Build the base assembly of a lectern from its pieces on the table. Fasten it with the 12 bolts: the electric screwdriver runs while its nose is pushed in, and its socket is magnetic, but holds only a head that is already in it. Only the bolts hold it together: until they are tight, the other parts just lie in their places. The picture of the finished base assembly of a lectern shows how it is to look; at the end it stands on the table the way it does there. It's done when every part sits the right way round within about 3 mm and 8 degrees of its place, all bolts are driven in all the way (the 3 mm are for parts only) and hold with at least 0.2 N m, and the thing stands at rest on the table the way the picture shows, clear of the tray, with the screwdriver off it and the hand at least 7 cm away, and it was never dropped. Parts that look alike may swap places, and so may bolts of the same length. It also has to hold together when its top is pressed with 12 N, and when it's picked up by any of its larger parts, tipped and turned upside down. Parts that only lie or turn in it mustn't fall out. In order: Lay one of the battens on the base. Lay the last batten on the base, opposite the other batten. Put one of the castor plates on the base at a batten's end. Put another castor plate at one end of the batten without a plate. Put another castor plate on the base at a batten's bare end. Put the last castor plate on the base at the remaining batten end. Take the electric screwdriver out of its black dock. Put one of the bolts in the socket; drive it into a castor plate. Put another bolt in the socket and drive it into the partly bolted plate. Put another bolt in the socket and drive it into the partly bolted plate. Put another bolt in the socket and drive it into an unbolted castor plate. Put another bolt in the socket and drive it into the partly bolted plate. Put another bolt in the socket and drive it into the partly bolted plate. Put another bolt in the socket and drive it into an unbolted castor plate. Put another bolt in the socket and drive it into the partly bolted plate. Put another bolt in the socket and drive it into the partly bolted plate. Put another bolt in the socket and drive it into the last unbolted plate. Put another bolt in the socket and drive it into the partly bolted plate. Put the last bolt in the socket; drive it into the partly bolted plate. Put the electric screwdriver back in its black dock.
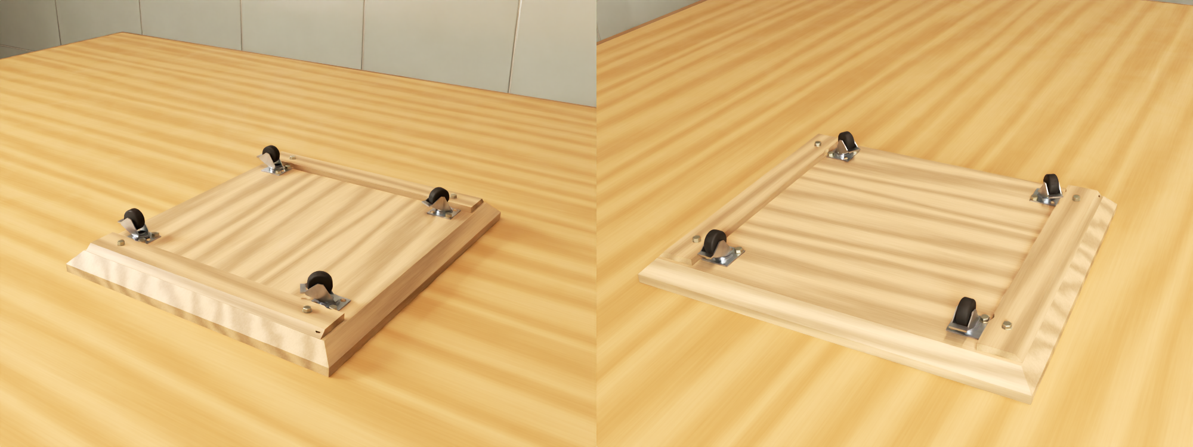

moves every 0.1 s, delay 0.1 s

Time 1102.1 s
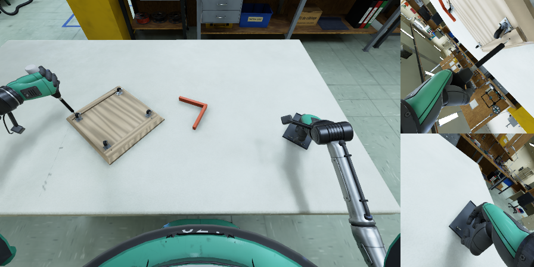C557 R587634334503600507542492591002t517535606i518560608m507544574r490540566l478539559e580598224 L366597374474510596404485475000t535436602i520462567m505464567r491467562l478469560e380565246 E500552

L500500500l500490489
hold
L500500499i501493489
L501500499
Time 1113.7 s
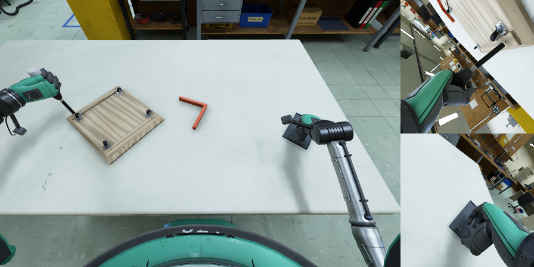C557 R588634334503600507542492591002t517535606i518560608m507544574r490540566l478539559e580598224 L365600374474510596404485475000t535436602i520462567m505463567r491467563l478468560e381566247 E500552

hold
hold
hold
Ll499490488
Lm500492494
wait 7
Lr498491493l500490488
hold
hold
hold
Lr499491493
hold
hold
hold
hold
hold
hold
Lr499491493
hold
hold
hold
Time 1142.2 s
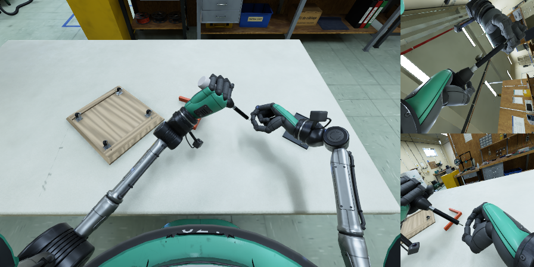C557 R538609331417555508505492600000t518540606i519552607m506543568r490541561l478541554e569601221 L515577345535479591426553541000t535436602i520462567m505463567r491467562l478468560e429601244 E500552

hold
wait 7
Lm500492494
R501500500 L498497499l500490488
R502501499e508498498 L496494499
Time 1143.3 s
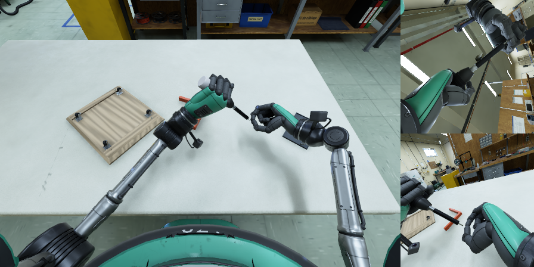C557 R538609331417555508505492600000t518540606i519552607m506543568r490541561l478541554e569601221 L515577345535479591426553541000t535436602i520462567m505463567r491467562l478468560e429601244 E500552

R502502499e512497497 L493492500
R503503499e512497498 L490490500
R508504501500501499500 L481491499499498502500
R513506502499501497500 L471493498498496505500
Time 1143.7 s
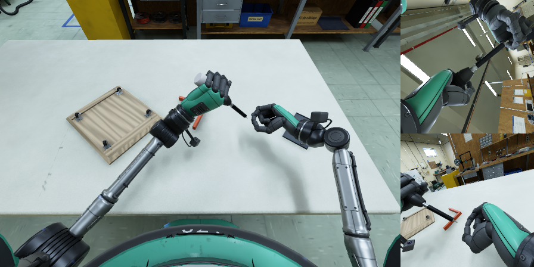C557 R539610331417555508505492600000t518540606i519552607m506543568r490541561l478541554e573600220 L511574345535479591425553541000t535436602i520462567m506463567r491467562l478468560e424600243 E500552

R519507504499502494500t500501500m500500501r500500501l500499501 L461498496497494507500
R523506506498504491500t500499500i500502500m500500502r500500502l501498503 L456503495497492509500
R525506506498504490500t500497501i499504501m500500505r500501503 L454505495497491511500
R526506506498504490500t500498501m500500505r500500503l501499503 L453505495496490512500
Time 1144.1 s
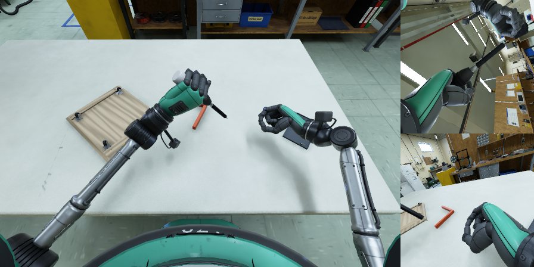C557 R548613333423563510508494599000t518540606i519553607m506543569r490541562l479539556e578599221 L494574343528487595416545531000t535436602i520462567m506463567r491467562l478468560e408595236 E500552

R526506506498504490500t500497500i499504500m500500502l500500502 L452505495496490511500
R526506506498504490500t500499500i500502500m500500502 L452505495496490511500
R526506506497504490500t500498500i500502500r500499501l500500501 L452506495496490511500
R525507506497505490500t500498500 L452507496496490511500
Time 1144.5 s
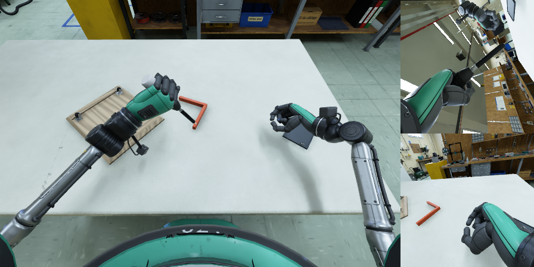C557 R560617336434574512513495599000t518537606i519557608m507543574r490541564l479539559e583597223 L472577341516496599406531516000t535436602i520462567m506463567r491467562l478468560e394585226 E500552

R526507507498505489500i500502500r500499501 L453507497496490511500
R526507507498504490500 L454506497496490511500i501492490
R525506507498504490500t500499500r500500501 L454506495496490511500
R525507507498504490500 L454505494496489512500
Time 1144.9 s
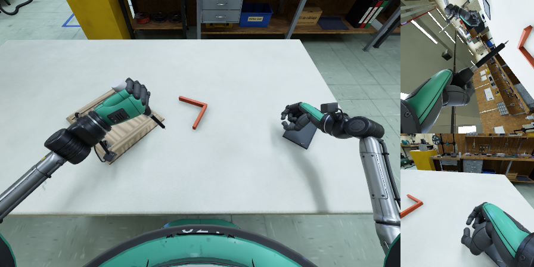C557 R572620339447583513519497598000t518536606i519559608m507543574r490540566l479539559e587595226 L452580340502503600401515502000t535436602i520462567m506463567r491467562l478468560e385574218 E500552

R525507507498504490500 L453506495496489512500
R525507507498504489500 L453507497497490511500
R525508507498504489500 L452508498496490511500
R525507507498504490500 L452509498496489511500r499491494
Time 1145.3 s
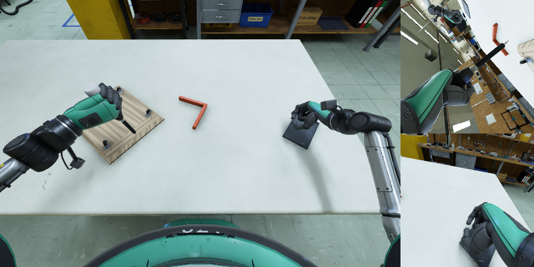C557 R583624342461591513524496597001t518535606i519559608m507543574r490540566l479539559e590594229 L432583338488507599401498488000t535436602i520462567m506463567r491467562l478468559e380563210 E500552

R526507507498504490500 L457512498497490510500i500492490
R527508507498504490500 L463515497497492509500
R527508507498505490500 L476516498498495505500
R526508507497505490500 L490517499
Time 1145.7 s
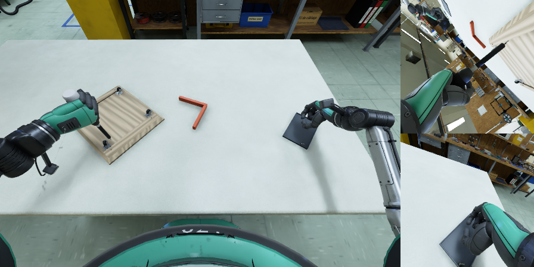C557 R596628345475596512530496595001t518535606i519559608m507543574r490540566l479539559e592592233 L414589336475508597404484477000t535436602i520462567m506463567r491467562l478468559e380559207 E500552

R525507507498504489500 L497515500
R525507507498504489500 L499512500499499500500m500491495
R525507507498504490500 L499509500
R524508506498504490500 L500507500
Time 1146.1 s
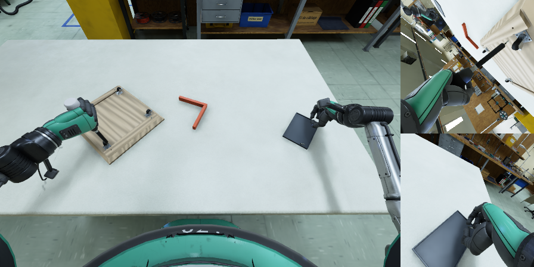C557 R607631348491599510535494594001t518535606i519559608m507543574r490540566l479539559e594591237 L413595336474508596405483475000t535436602i520462567m506463567r491467562l478468559e382564206 E500552

R520506505498503491500 L499505500
R515504503499503494500 L499504500
R509502502500502496500 Ll499490489
hold
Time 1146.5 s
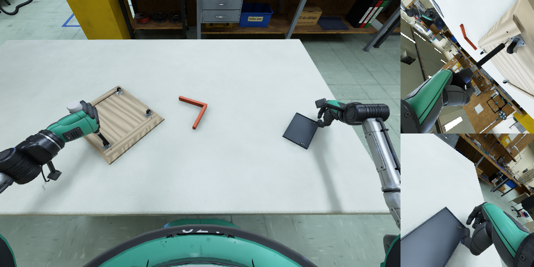C557 R616634350502600507538492592001t518535606i519559608m507543574r490540566l479539559e594590240 L412597337474508596405483475000t535436602i520462567m506463567r491467562l478468560e383565206 E500552

hold
hold
hold
Lm499492494
hold
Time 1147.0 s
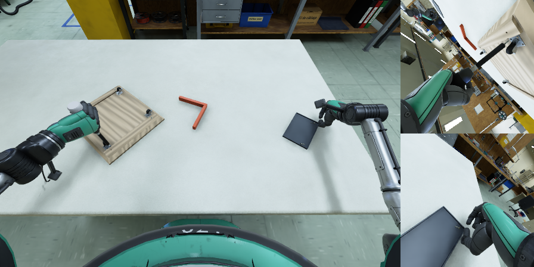C557 R616634350503600507538492592001t518535606i519559608m507543574r490540566l479539559e594590240 L412597337474508596405483475000t535436602i520462567m506463567r491467562l478468560e383565206 E500552

hold
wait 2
Ll500490488
Lm500492494
hold
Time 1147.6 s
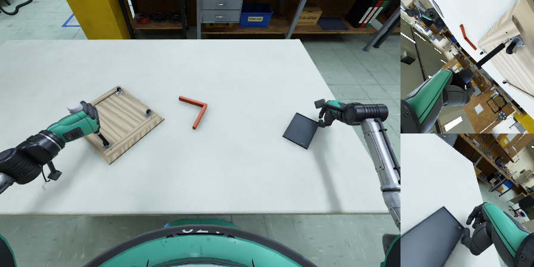C557 R616634350503600508539492592001t518535606i519559608m507543574r490540566l479539559e594590240 L412597337474508596405483475000t535436602i520462567m505463567r490467562l478468560e383565206 E500552

Lr498492493
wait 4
L500500500r499491494
L501501500
Ll499490488
L500500500
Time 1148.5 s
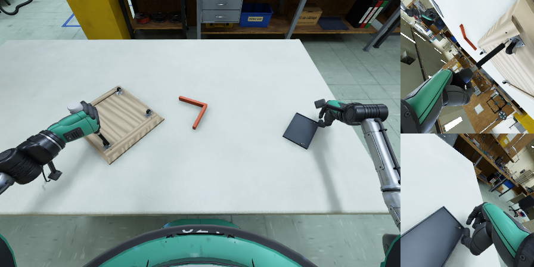C557 R616634350503600508539492592001t518535606i519559608m507543574r490540566l479539559e594590240 L413598337474508596405483475000t535436602i520462567m505463567r490467562l478468559e383565206 E500552

L500500500
L500501500
L500501499
hold
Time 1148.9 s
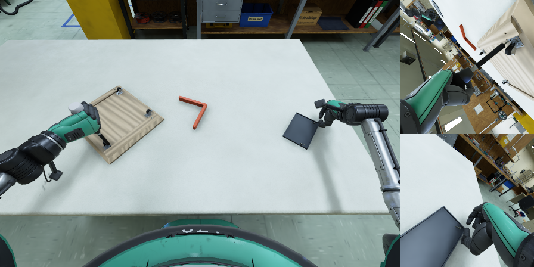C557 R616634350503600508539492592001t518535606i519559608m507543574r490540566l479539559e594590240 L413598337474508596405483475000t535436602i520462567m505463567r490467562l478468559e383566206 E500552

L501500500
L501501501r499491494
hold
L499500501
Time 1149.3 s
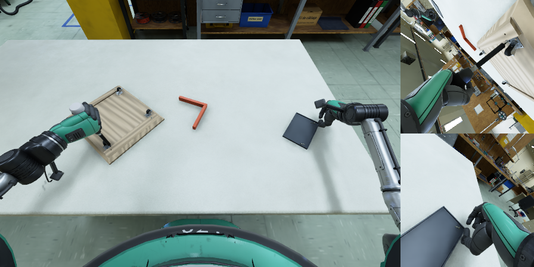C557 R616634350503600508539492592001t518535606i519559608m507543574r490540566l479539559e594590240 L413599337474508596405483475000t535436602i520462567m505463567r490467562l478468559e383566206 E500552

L499500500l500490488
L499501499
L499501498r500491493
L500501498i501493489
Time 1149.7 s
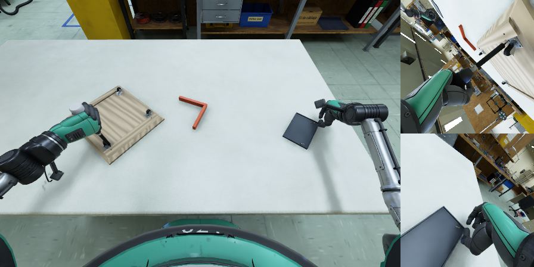C557 R616634350503600508539492592001t518535606i519559608m507543574r490540566l479539559e594590240 L412599337474508596405483475000t535436602i520462567m505463567r491467562l478468559e383566206 E500552

hold
R500500500 L502501500
Lm500491495r499491494
L501500501
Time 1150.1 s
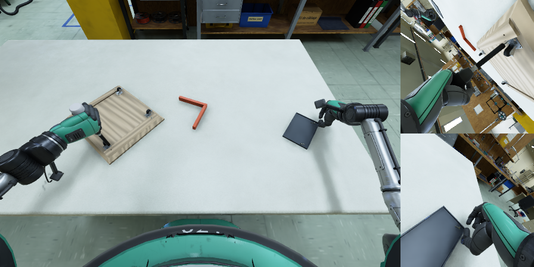C557 R616634350503600508539492592001t518535606i519559608m507543574r490540566l479539559e594590240 L413599337474509596405483475000t535436602i520462566m505463567r491467562l478468559e383566207 E500552

L500500501
L499500501
L499499500i500492490r498491494
L499499499
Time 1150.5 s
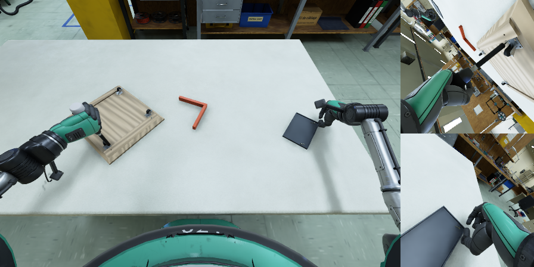C557 R616634350503600508539492592001t518535606i519559608m507543574r490540566l479539559e594590240 L413599337474509596405483475000t535436602i520462566m506463567r491467562l478468559e383566207 E500552

hold
hold
L501500500
hold
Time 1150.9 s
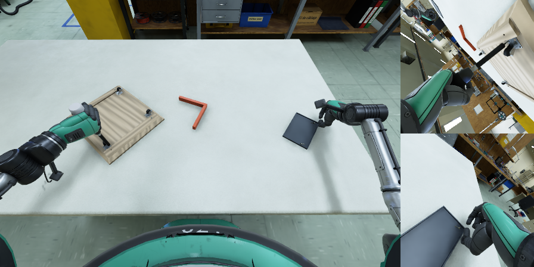C557 R616634350503600508539492592001t518535606i519559608m507543574r490540566l479539559e594590240 L413599337474509596405483475000t535436602i520462567m506463567r490467562l478468559e383566206 E500552

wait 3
Ll499490489
hold
Lm500492494
hold
Lr499491493
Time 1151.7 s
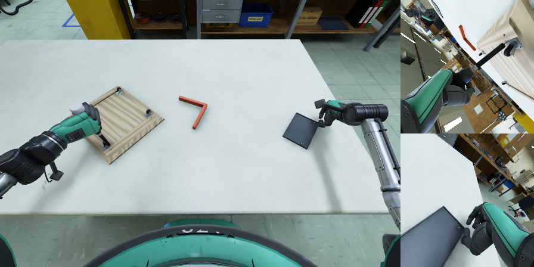C557 R616634350503600508539492592001t518535606i519559608m507543574r490540566l479539559e594590240 L413599337474509596405483475000t535436602i520462567m506463567r490467562l478468560e383566207 E500552

hold
L500498500
L500496500
L500495500
Lr500491494l500490488
hold
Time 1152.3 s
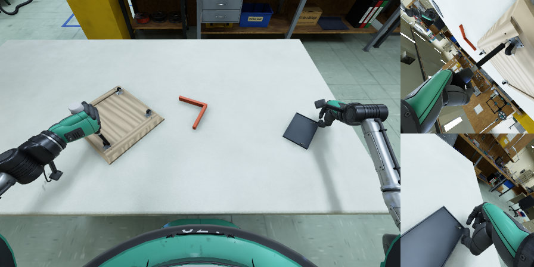C557 R616634350503600508539492592001t518535606i519559608m507543574r490540566l479539559e594590240 L413598337473509596405483475000t535436602i520462567m506463567r491467562l478468560e383565206 E500552

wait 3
Lm499492495r499491494
hold
L501500500r498491494
hold
L500501500
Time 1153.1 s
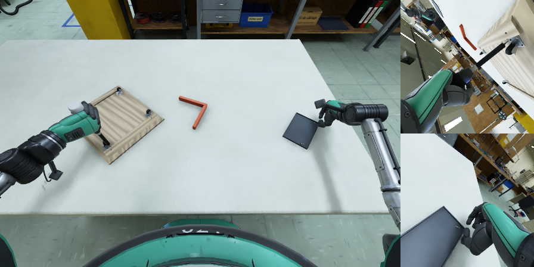C557 R616634350503600508539492592001t518535606i519559608m507543574r490540566l479539559e594590240 L413598337474508596405483475000t535436602i520462567m505463567r491467562l478468559e383566206 E500552

hold
L500501499
hold
hold
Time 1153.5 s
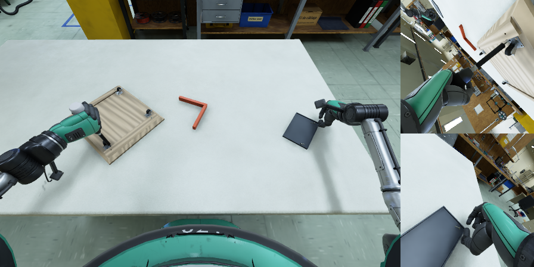C557 R616634350503600508539492592001t518535606i519559608m507543574r490540566l479539559e594590240 L413599337474508596405483475000t535436602i520462567m505463567r490467562l478468559e383566206 E500552

L501500500
L501501501
L500501501r499491493
L499501501m500492494
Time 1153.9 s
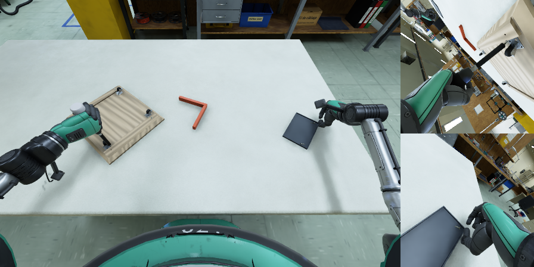C557 R616634350503600508539492592001t518535606i519559608m507543574r490540566l479539559e594590240 L413599337474509596405483475000t535436602i520462567m505463567r490467562l478468559e383566207 E500552

L498501500
L498500499
L498500498
L500500498
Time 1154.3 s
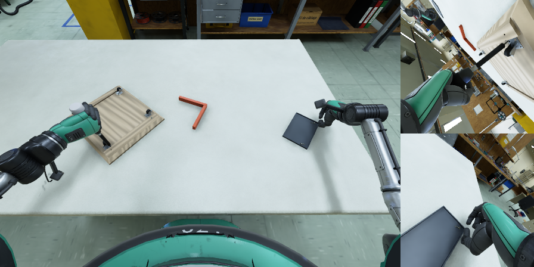C557 R616634350503600508539492592001t518535606i519559608m507543574r490540566l479539559e594590240 L412599337473509596405484475000t535436602i520462567m505463567r491467562l478468559e383566206 E500552

hold
L502500500l500490489
L502500501
L501499502
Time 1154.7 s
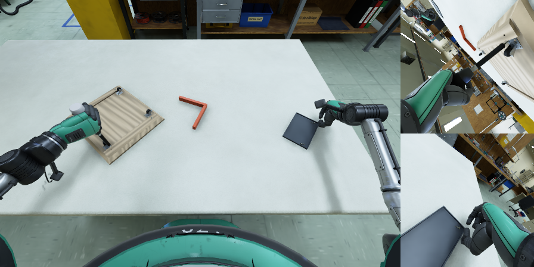C557 R616634350503600508539492592001t518535606i519559608m507543574r490540566l479539559e594590240 L413599337473509596405483475000t535436602i520462567m505463567r491467562l478468559e383566207 E500552

Lr499491494
L499499501
L499499500l499490489
L499499499
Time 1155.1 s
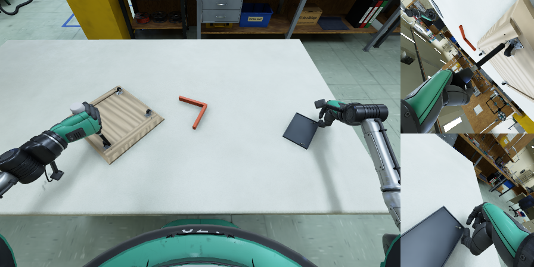C557 R616634350503600508539492592001t518535606i519559608m507543574r490540566l479539559e594590240 L413599337474509596405483475000t535436602i520462567m505463567r491467562l478468560e383566207 E500552

Lm500491495
L500500499
hold
hold
hold
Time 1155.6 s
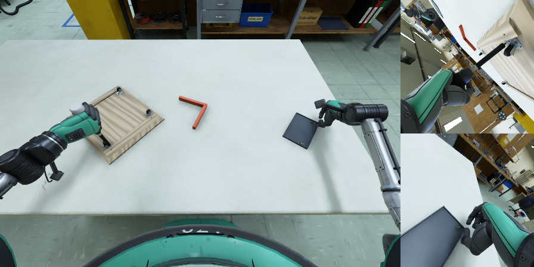C557 R616634350503600508539492592001t518535606i519559608m507543574r490540566l479539559e594590240 L413599337474509596405483475000t535436602i520462567m506463567r491467562l478468560e383566206 E500552

hold
Lm500492494
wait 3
Ll500490488
hold
hold
L500499500
L500496500
L500495500
hold
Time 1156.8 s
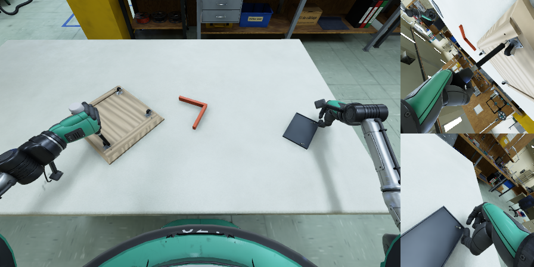C557 R616634350503600507539492592001t518535606i519559608m507543574r490540566l479539559e594590240 L413598337473509596405483475000t535436602i520462567m506463567r491467562l478468559e383566206 E500552

L501498500
hold
hold
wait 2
L500500499
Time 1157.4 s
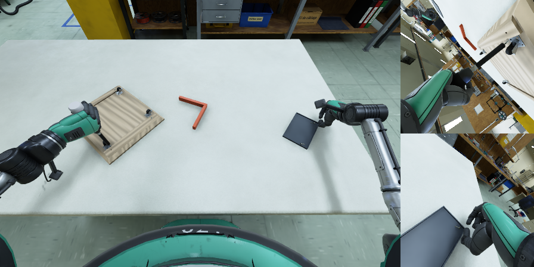C557 R616634350503600508539492592001t518535606i519559608m507543574r490540566l479539559e594590240 L413598337474508596405483475000t535436602i520462567m506463567r491467562l478468559e383566206 E500552

L499500498
L499501498
hold
L500501500
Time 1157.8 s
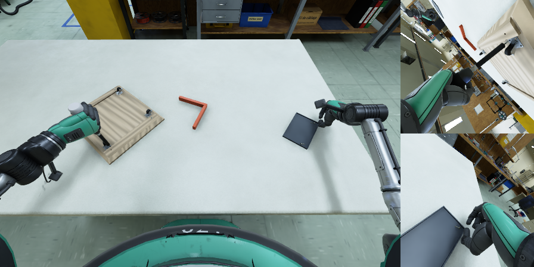C557 R616634350503600508539492592001t518535606i519559608m507543574r490540566l479539559e594590240 L412598336474508596405483475000t535436602i520462567m506463567r491467562l478468559e383566206 E500552

Lm499492494
L500501499
Lr499492493
L501501499
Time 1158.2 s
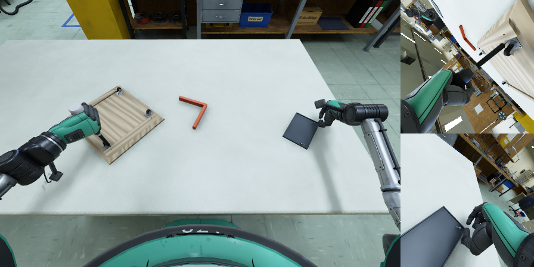C557 R616634350503600508539492592001t518535606i519559608m507543574r490540566l479539559e594590240 L412599336473508596405483475000t535436602i520462567m505463567r491467562l478468559e384566206 E500552

L501501500
L501501501
L500501502
L498501501
